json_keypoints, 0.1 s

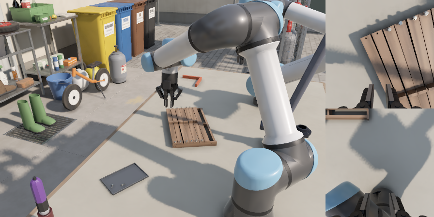R 219 -330 1023, -1 0 -100, 45 -89 -1, 30. L 497 -53 862, -1 11 -99, -100 -8 0, 18. Camera 72 1046 1454, 34 -82 -47, -93 -38 -2
{"right": {"points": [220.3, -330.9, 1142.9, 208.3, -308.1, 1023.1, 230.6, -352.8, 1022.8]}, "left": {"points": [498.5, -66.0, 981.2, 477.9, -54.3, 862.0, 516.1, -51.2, 861.8]}}

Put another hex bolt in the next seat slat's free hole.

{"right": {"points": [220.1, -330.8, 1143.0, 208.2, -308.2, 1023.1, 230.5, -353.0, 1022.9]}, "left": {"points": [498.6, -35.1, 981.8, 477.5, -27.7, 862.0, 519.8, -30.5, 861.9]}}
